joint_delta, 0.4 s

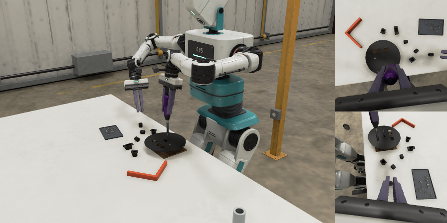R joints 52 84 -71 124 -83 50 -41, 365 -234 102, 15 52 -84, 96 -30 -1, 12. L joints 91 14 -90 119 -98 93 -73, 340 4 173, 17 1 -99, 4 -100 0, 33. Torso joints 359. Base. Camera 1081 1237 751, -48 -79 -38, -85 52 -2

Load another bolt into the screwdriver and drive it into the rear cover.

R500500500499500500500500 L496500496501495497501490 B500500500
